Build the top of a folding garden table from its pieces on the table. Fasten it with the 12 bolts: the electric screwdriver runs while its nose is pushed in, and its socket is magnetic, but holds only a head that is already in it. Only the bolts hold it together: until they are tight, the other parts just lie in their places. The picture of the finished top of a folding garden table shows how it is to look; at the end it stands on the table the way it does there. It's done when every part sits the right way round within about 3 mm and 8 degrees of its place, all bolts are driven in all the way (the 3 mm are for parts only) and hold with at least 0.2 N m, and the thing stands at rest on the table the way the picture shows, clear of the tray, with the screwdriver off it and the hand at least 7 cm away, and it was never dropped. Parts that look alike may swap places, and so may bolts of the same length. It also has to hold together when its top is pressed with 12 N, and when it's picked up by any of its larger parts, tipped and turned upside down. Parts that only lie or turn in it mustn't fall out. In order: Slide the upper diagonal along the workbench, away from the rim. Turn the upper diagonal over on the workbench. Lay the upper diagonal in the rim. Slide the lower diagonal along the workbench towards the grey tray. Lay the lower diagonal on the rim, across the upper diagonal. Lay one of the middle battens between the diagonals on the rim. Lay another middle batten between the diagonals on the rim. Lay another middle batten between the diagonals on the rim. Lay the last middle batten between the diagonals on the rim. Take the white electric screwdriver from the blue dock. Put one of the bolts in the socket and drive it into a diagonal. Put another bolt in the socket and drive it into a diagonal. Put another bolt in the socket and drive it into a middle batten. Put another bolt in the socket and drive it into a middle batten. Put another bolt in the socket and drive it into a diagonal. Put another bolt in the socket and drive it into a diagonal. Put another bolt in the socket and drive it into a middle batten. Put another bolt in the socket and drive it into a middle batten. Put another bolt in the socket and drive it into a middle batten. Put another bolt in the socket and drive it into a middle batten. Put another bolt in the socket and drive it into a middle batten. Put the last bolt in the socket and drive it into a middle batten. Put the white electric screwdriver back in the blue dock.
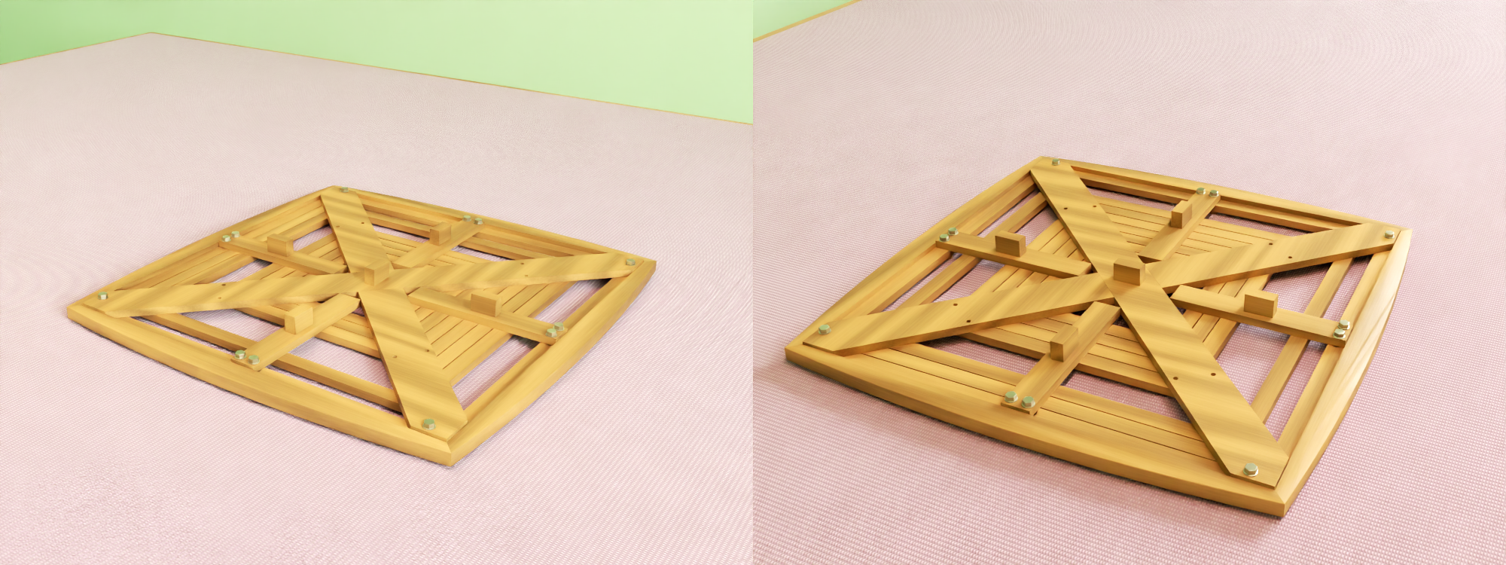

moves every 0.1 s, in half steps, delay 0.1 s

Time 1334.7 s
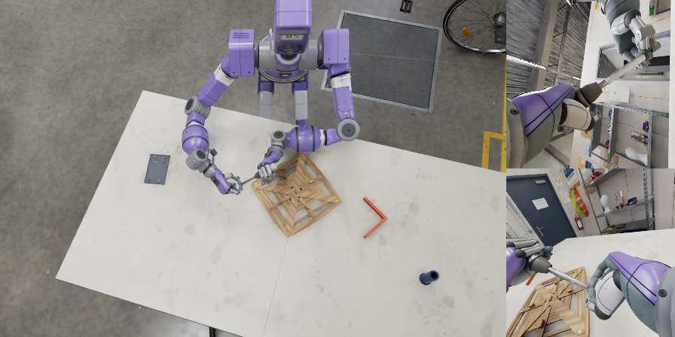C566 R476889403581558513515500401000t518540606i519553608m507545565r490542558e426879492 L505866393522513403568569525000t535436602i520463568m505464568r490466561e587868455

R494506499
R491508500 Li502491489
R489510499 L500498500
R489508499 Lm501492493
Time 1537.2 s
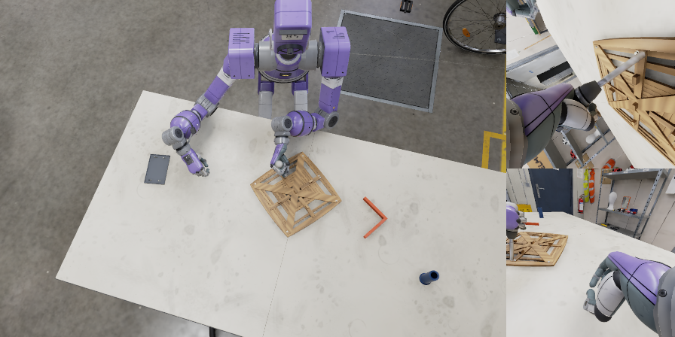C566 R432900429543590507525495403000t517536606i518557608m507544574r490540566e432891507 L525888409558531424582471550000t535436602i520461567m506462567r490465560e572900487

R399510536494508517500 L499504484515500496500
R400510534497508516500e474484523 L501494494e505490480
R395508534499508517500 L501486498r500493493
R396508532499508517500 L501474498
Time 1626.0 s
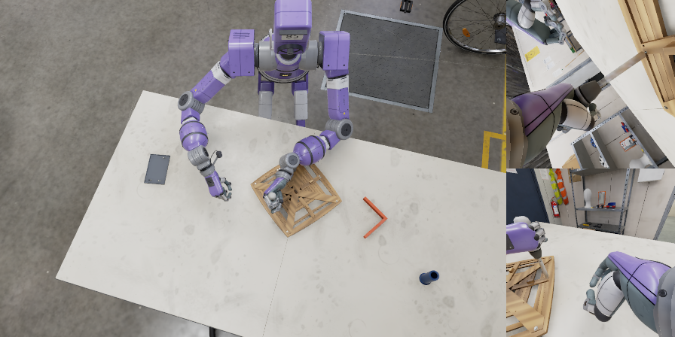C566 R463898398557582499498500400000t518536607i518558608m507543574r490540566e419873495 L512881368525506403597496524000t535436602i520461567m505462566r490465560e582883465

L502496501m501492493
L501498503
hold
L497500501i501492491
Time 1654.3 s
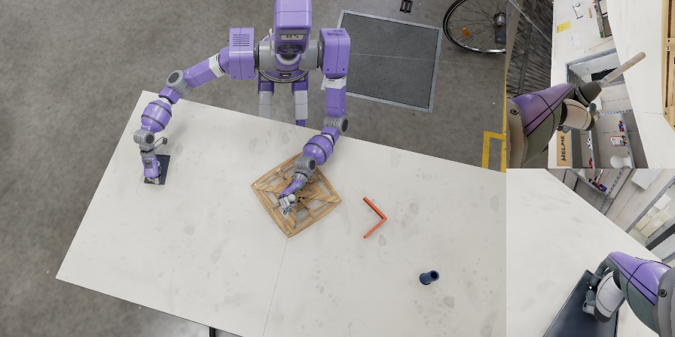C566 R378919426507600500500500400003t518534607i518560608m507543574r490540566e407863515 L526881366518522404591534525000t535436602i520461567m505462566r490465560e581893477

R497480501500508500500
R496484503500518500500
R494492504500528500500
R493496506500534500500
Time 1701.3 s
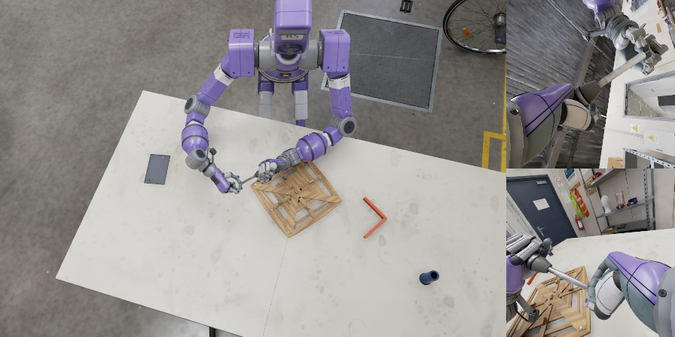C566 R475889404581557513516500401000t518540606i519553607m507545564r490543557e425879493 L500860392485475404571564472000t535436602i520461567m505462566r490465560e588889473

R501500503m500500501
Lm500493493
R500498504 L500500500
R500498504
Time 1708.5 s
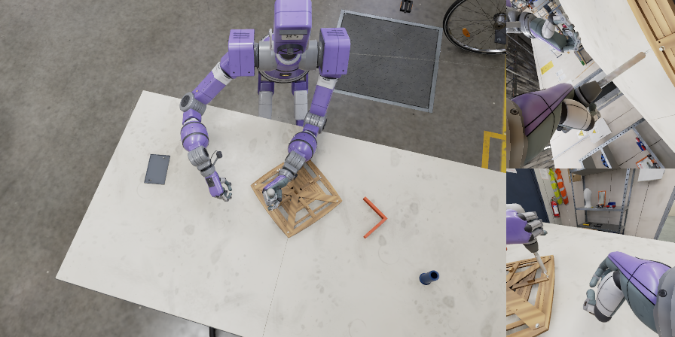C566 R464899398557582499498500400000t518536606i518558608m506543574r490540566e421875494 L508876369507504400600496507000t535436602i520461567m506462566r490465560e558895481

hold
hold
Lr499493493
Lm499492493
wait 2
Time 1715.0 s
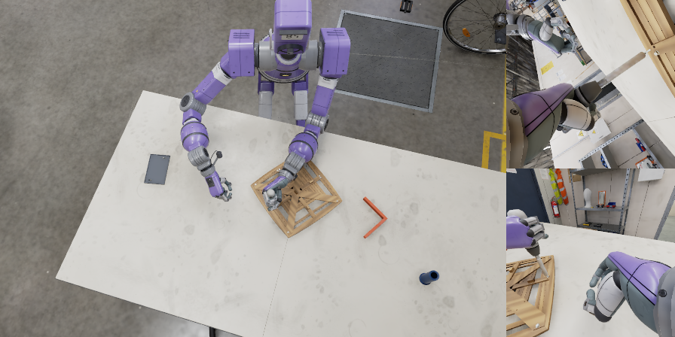C566 R464899398558582499498500400000t518536606i518558608m506543574r490540566e421876494 L508878370507504400600496507000t535436602i520461566m506462566r491465560e562896481

hold
hold
hold
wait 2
Lr499492494
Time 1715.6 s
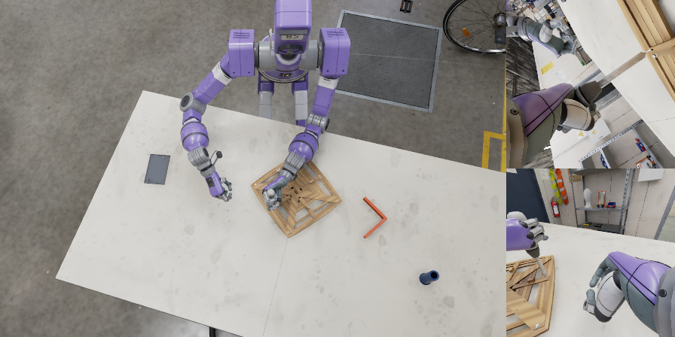C566 R464899398558582499498500400000t518536606i518558608m506543574r490540566e421876494 L508879370507504400600496507000t535436602i520461566m505462566r491465560e562896481

hold
hold
Lm500492494
hold
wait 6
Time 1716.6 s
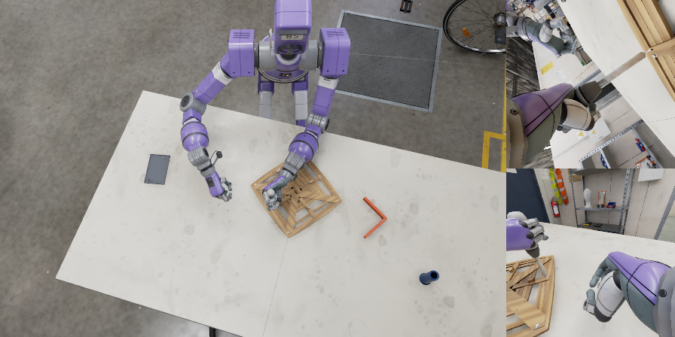C566 R464899398558582499498500400000t518536606i518558608m506543574r490540566e421876494 L508879370507504400600496507000t535436602i520461567m505462566r491465560e562896481

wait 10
Lr499493494
hold
hold
Li501492491
hold
Lm501492494
hold
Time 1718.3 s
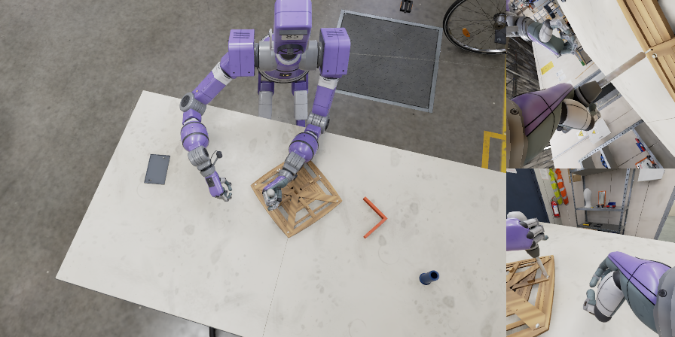C566 R464899398558582499498500400000t518536606i518558608m506543574r490540566e421876494 L508879370507504400600496507000t535436602i520461566m505462566r490465560e562896481

hold
Lm500492494
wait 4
Lm499492494
hold
hold
hold
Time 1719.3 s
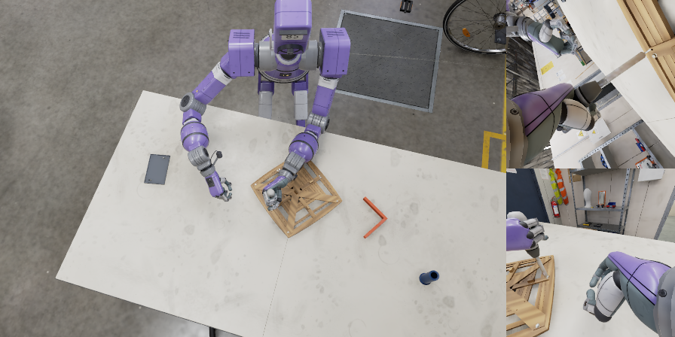C566 R464899398558582499498500400000t518536606i518558608m506543574r490540566e421876494 L508879370507504400600496507000t535436602i520461567m505462566r490465560e562896481

hold
hold
hold
hold
hold
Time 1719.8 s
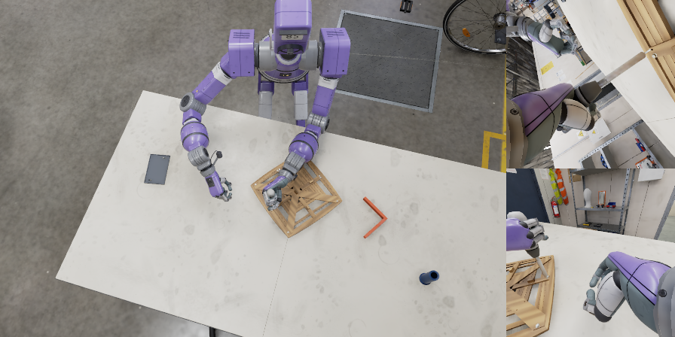C566 R464899398558582499498500400000t518536606i518558608m506543574r490540566e421876494 L508879370507504400600496507000t535436602i520461567m505462566r490465560e562896481

hold
hold
Lm500492494
hold
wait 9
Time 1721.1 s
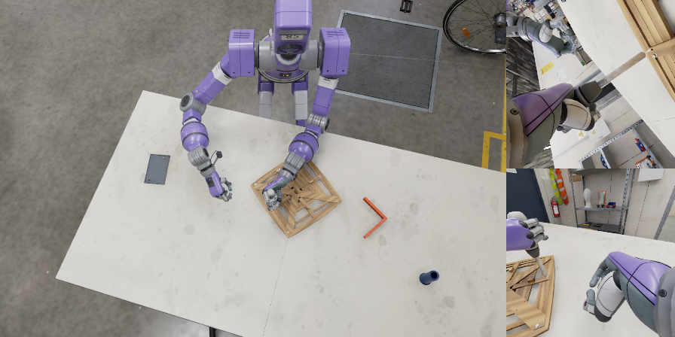C566 R464899398558582499498500400000t518536606i518558608m506543574r490540566e421876494 L508879370507504400600496507000t535436602i520461567m505462566r490465560e562896481

L502500501
L503504499
L501508498e510498498
L501508498
L501508498
L500506500
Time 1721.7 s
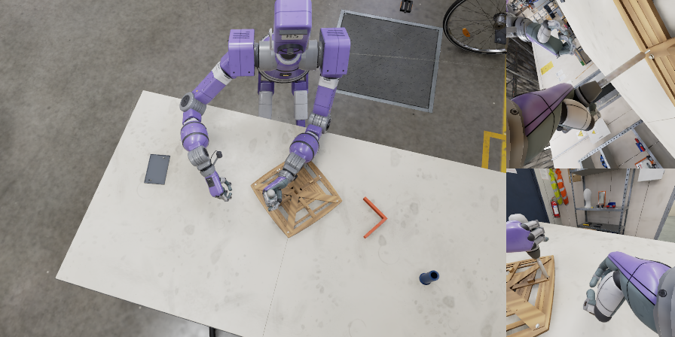C566 R464899398558582499498500400000t518536606i518558608m506543574r490540566e421875494 L508880370507504400600496507000t535436602i520461567m505462566r490465560e563896481

L500506500
L499506502
L499504502501500498500
L500504500
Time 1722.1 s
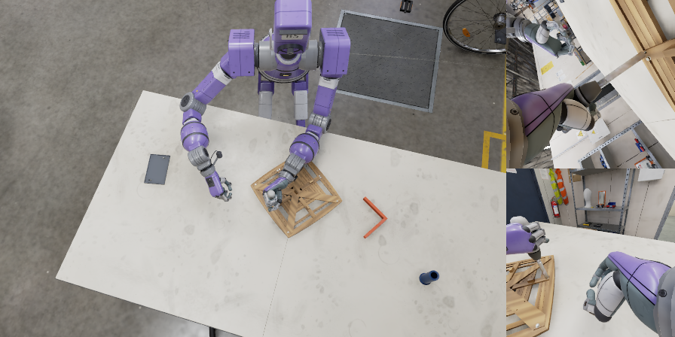C566 R464899398558582499498500400000t518536606i518558608m506543574r490540566e421875494 L508881370507504400600496507000t535436602i520461567m505462566r490465560e563896481

L500500500500500500500
hold
Lr500492493
Lm501492494
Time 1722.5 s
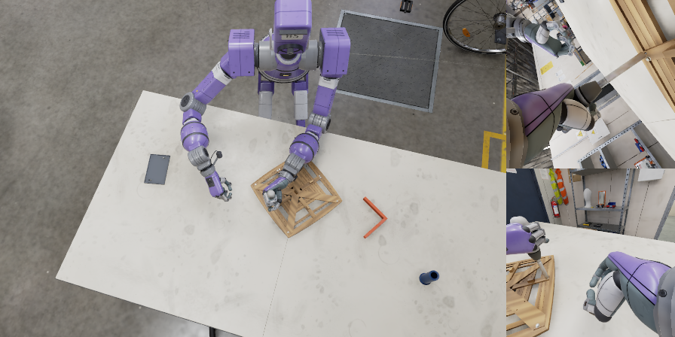C566 R464899398558582499498500400000t518536606i518558608m506543574r490540566e421875494 L508881370507504400600496507000t535436602i520461567m505462566r490465560e563896481

hold
hold
Lm500492494
hold
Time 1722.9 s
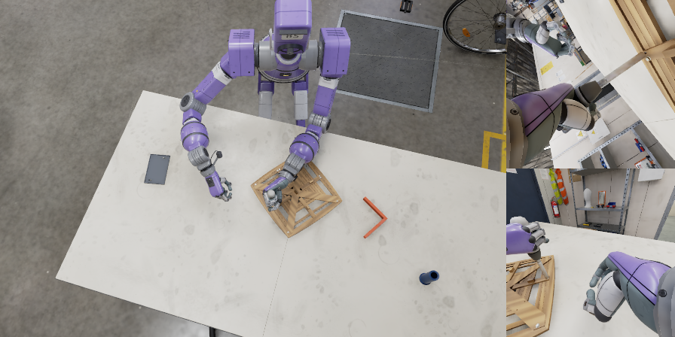C566 R464899398558582499498500400000t518536606i518558608m506543574r490540566e421875494 L508881370507504400600496507000t535436602i520461567m506462566r491465560e563896481

hold
hold
Lm499492494
hold
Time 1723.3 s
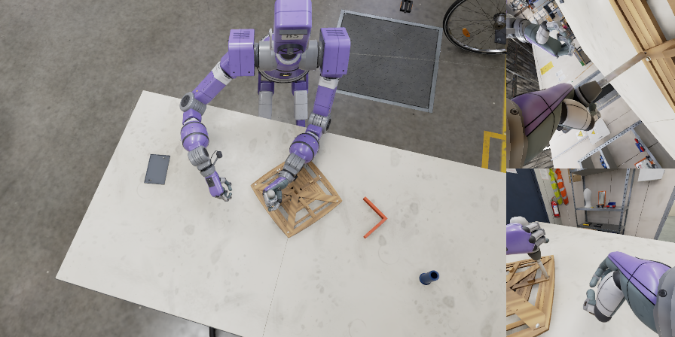C566 R464899398558582499498500400000t518536606i518558608m506543574r490540566e421875494 L508881370507504400600496507000t535436602i520461567m506462566r491465560e563896481

hold
hold
hold
Lr499492494
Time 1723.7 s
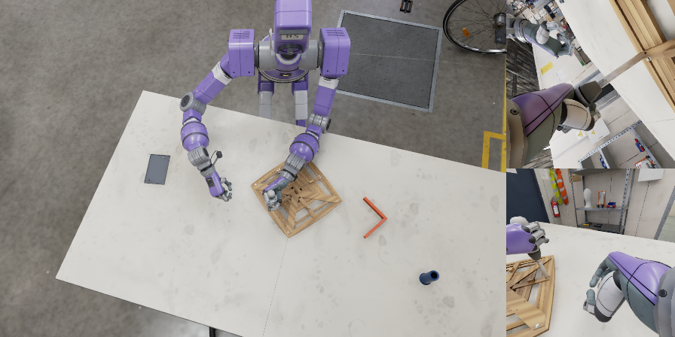C566 R464899398558582499498500400000t518536606i518558608m506543574r490540566e421875494 L508881370507504400600496507000t535436602i520461567m505462566r491465560e563896481

hold
hold
hold
hold
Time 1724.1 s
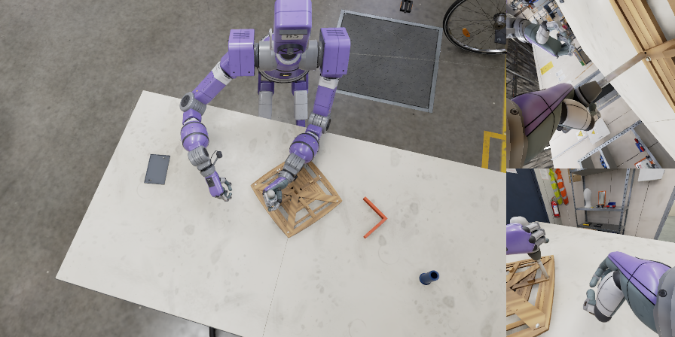C566 R464899398558582499498500400000t518536606i518558608m506543574r490540566e421875494 L508881370507504400600496507000t535436602i520461567m505462566r491465560e563896481

hold
Li500492491
hold
hold
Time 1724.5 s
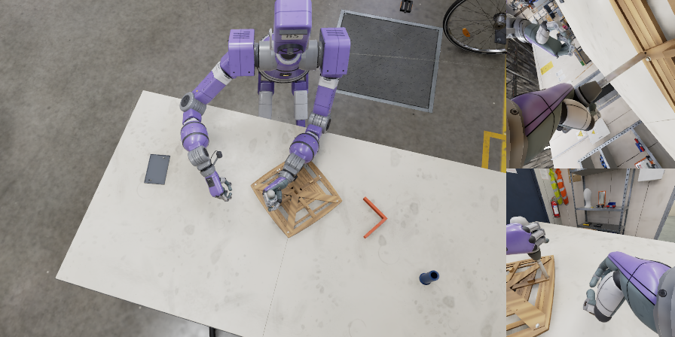C566 R464899398558582499498500400000t518536606i518558608m506543574r490540566e421875494 L508881370507504400600496507000t535436602i520461567m505462566r491465560e563896481

hold
hold
hold
Lm501492494
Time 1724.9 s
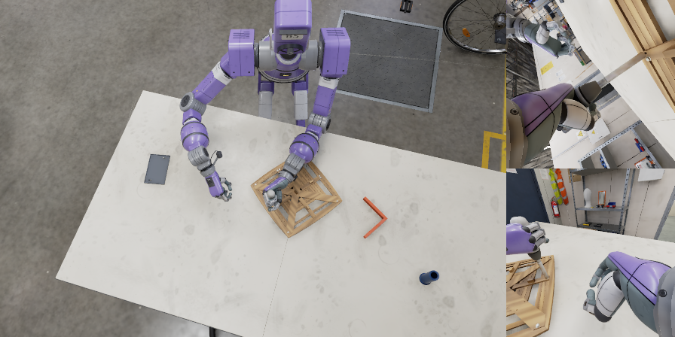C566 R464899398558582499498500400000t518536606i518558608m506543574r490540566e421875494 L508881370507504400600496507000t535436602i520461567m505462566r490465560e563896481

Li501492491
hold
hold
hold
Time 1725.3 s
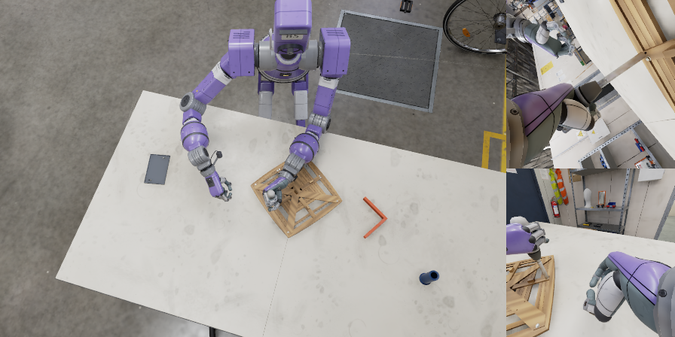C566 R464899398558582499498500400000t518536606i518558608m506543574r490540566e421875494 L508881370507504400600496507000t535436602i520461567m506462566r491465560e563896481

hold
hold
Lm499492493
hold
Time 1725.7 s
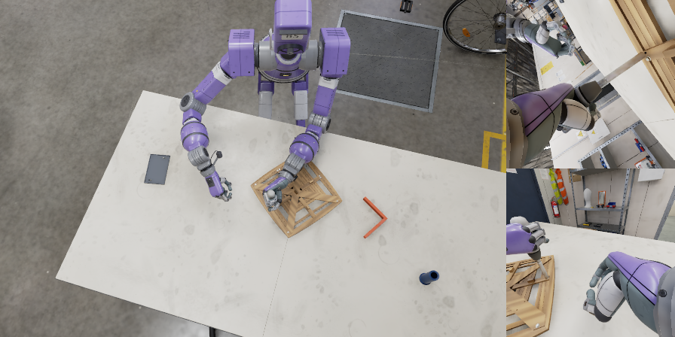C566 R464899398558582499498500400000t518536606i518558608m506543574r490540566e421875494 L508881370507504400600496507000t535436602i520461567m506462566r491465560e563896481

Lr499493494
Lm500492494
hold
hold
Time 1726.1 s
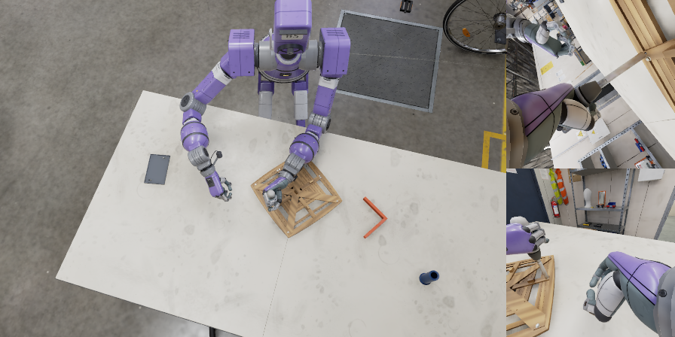C566 R464899398558582499498500400000t518536606i518558608m506543574r490540566e421875494 L508881370507504400600496507000t535436602i520461567m505462566r490465560e563896481

Li501492491
hold
hold
hold
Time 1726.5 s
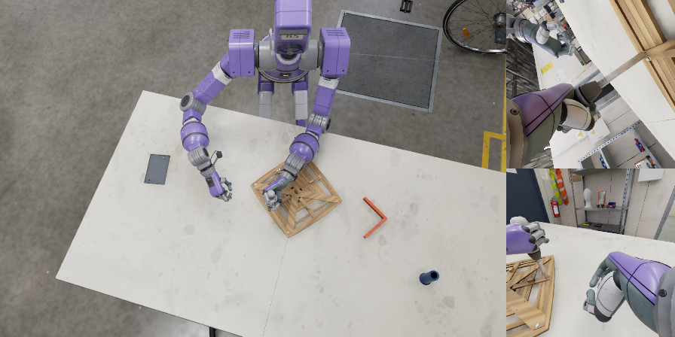C566 R464899398558582499498500400000t518536606i518558608m506543574r490540566e421875494 L508881370507504400600496507000t535436602i520461567m505462566r490465560e563896481

hold
hold
hold
hold
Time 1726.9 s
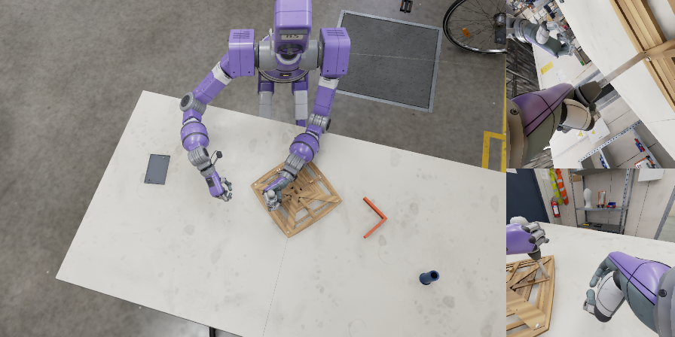C566 R464899398558582499498500400000t518536606i518558608m506543574r490540566e421875494 L508881370507504400600496507000t535436602i520461567m505462566r490465560e563896481

hold
hold
hold
hold
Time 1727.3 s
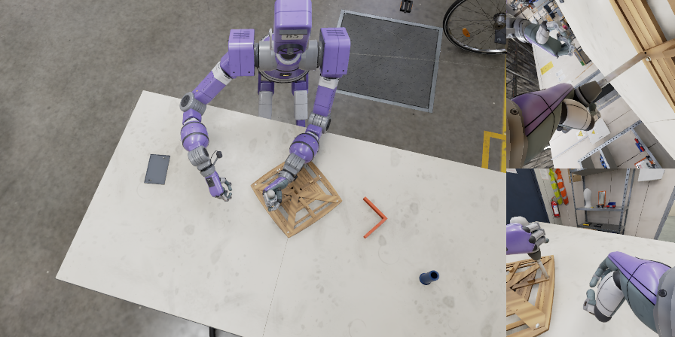C566 R464899398558582499498500400000t518536606i518558608m506543574r490540566e421875494 L508881370507504400600496507000t535436602i520461567m505462566r490465560e563896481

hold
hold
hold
hold
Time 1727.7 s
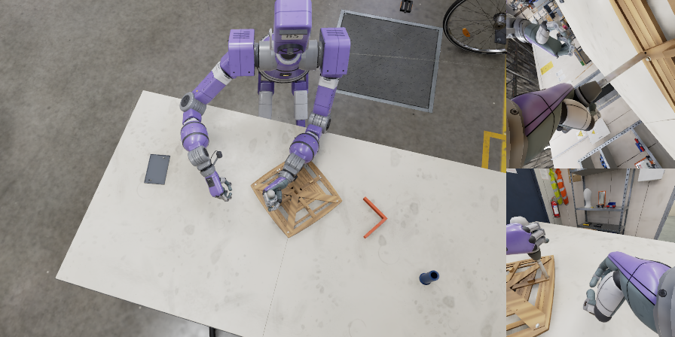C566 R464899398558582499498500400000t518536606i518558608m506543574r490540566e421875494 L508881370507504400600496507000t535436602i520461567m505462566r490465560e563896481

hold
hold
hold
hold
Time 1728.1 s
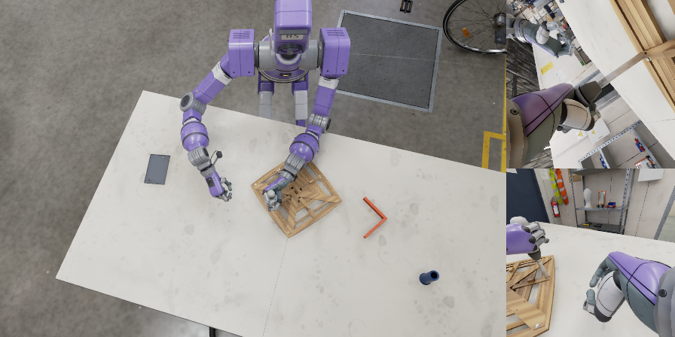C566 R464899398558582499498500400000t518536606i518558608m506543574r490540566e421875494 L508881370507504400600496507000t535436602i520461567m505462566r490465560e563896481

hold
hold
hold
hold
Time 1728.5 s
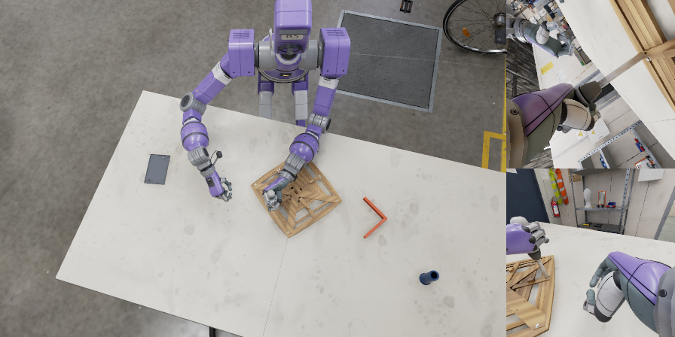C566 R464899398558582499498500400000t518536606i518558608m506543574r490540566e421875494 L508881370507504400600496507000t535436602i520461567m505462566r490465560e563896481

hold
L501502498
L501506498
L501508498
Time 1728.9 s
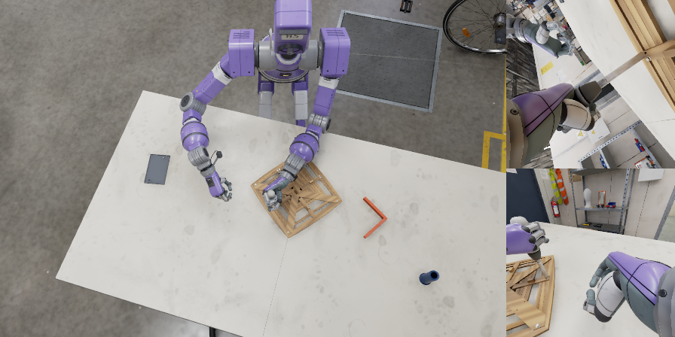C566 R464899398558582499498500400000t518536606i518558608m506543574r490540566e421875494 L508881370507504400600496507000t535436602i520461567m505462566r490465560e563896481

L500508500501500498500
L500508500
L501508498
Lr500492493
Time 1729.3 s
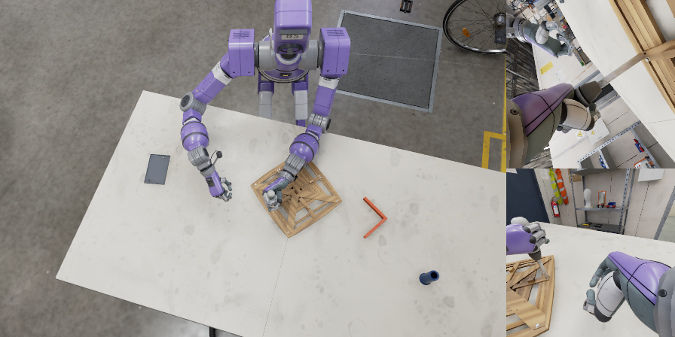C566 R464899398558582499498500400000t518536606i518558608m506543574r490540566e421875494 L508881370507505400600496507000t535436602i520461567m505462566r490465560e563896481

L501510498
hold
hold
L502508501
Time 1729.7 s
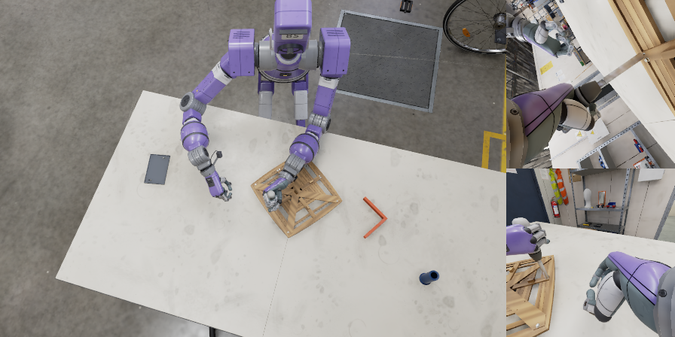C566 R464899398558582499498500400000t518536606i518558608m506543574r490540566e421875494 L508882369507505400600496507000t535436602i520461567m505462566r491465560e563896481

hold
L500510500
hold
L500510500
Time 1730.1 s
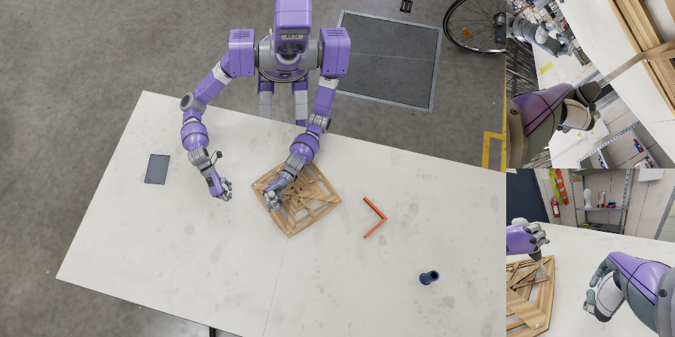C566 R464899398558582499498500400000t518536606i518558608m506543574r490540566e421875494 L508882370507505400600496507000t535436602i520461567m505462566r491465560e563896481

hold
hold
L500510500
Lr499492494
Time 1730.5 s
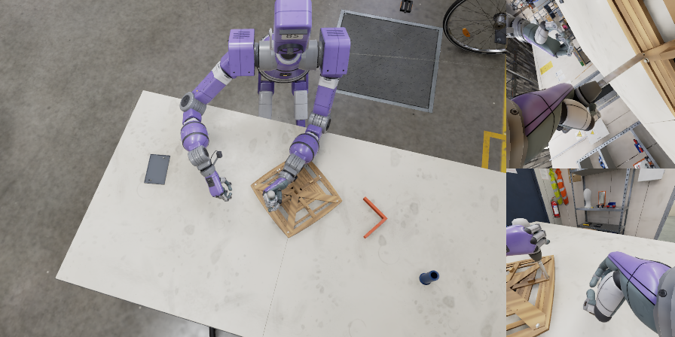C566 R464899398558582499498500400000t518536606i518558608m506543574r490540566e421875494 L508882370507505400600496507000t535436602i520461567m505462566r491465560e563896481

L500512500
hold
hold
hold
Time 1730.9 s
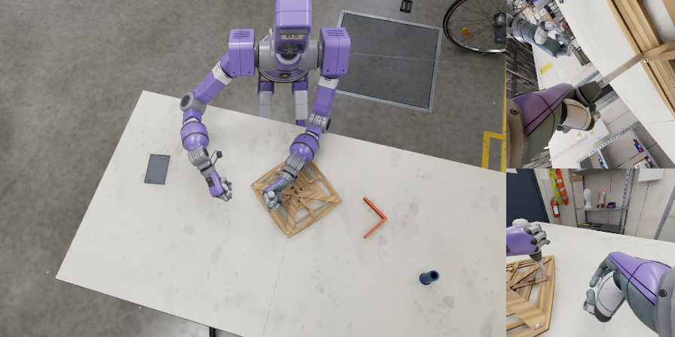C566 R464899398558582499498500400000t518536606i518558608m506543574r490540566e421875494 L508882370507505400600496507000t535436602i520461567m505462566r490465560e563896481

hold
Le385498551
hold
hold
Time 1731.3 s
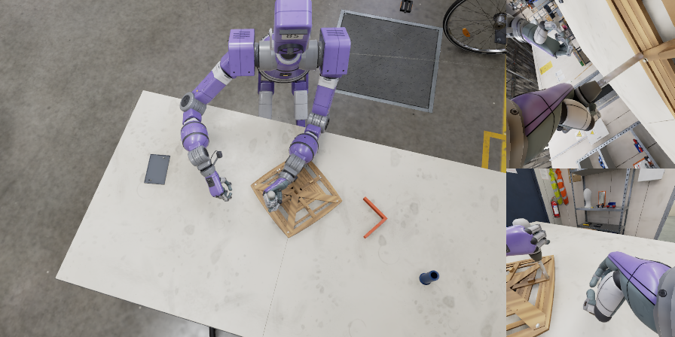C566 R464899398557582499498500400000t518536606i518558608m506543574r490540566e421875494 L509882369507506400600496507000t535436602i520461567m505462566r490465560e557896483

hold
hold
hold
hold
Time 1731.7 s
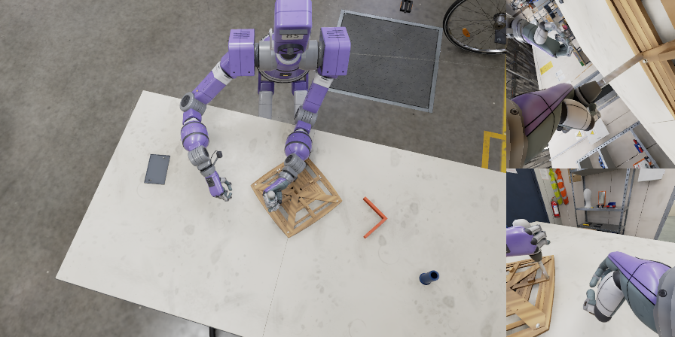C566 R464899398558582499498500400000t518536606i518558608m506543574r490540566e421875494 L508883370507505400600496507000t535436602i520461567m505462566r490465560e548895487

hold
hold
hold
L502510501
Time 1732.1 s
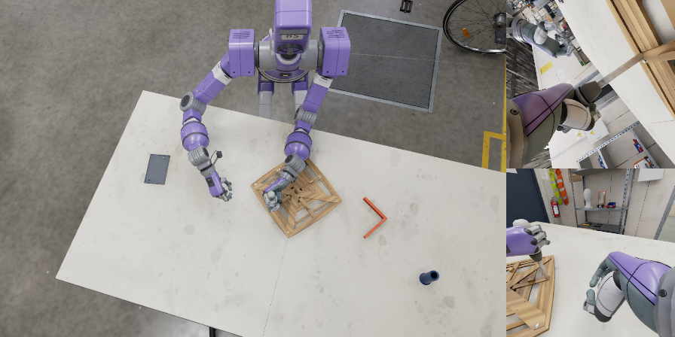C566 R464899398558582499498500400000t518536606i518558608m506543574r490540566e421875494 L508883370507505400600496507000t535436602i520461567m505462566r490465560e548895487

hold
hold
L500510500
Li502492491
